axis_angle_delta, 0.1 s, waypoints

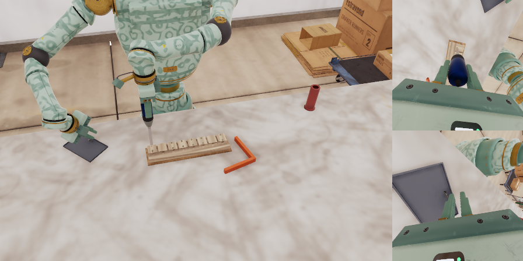R 358 -348 799, -40 41 -82, -57 59 57, 13. L 486 -130 986, -1 -2 -100, -100 -1 1, 37. Base. Camera 1365 -165 1711, -71 16 -69, 22 98 0

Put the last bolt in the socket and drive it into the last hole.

right position: 0.0 0.0 -1.6
left position: 0.0 0.0 0.1; rotation: 0.51 -0.81 0.31 0.2; gripper: 2.7
base: 0.0 0.0 0.0
